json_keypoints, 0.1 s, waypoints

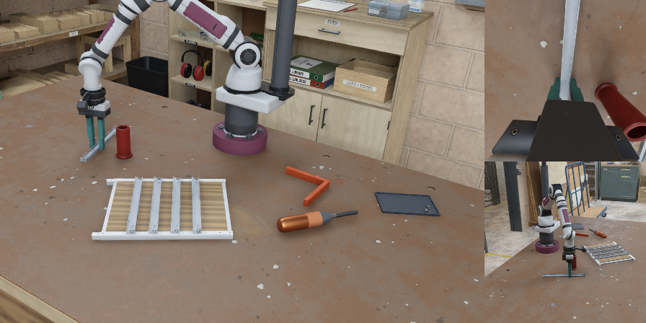R 296 -313 12, 0 0 -100, -34 94 0, 18. Camera 1260 739 690, -77 -44 -46, -52 85 6
{"arm": {"points": [295.9, -312.7, 132.2, 302.5, -330.3, 12.2, 289.6, -294.7, 12.2]}}

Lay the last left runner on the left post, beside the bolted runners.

{"arm": {"points": [294.7, -313.0, 140.2, 299.5, -321.9, 20.2, 292.7, -303.1, 20.2]}}
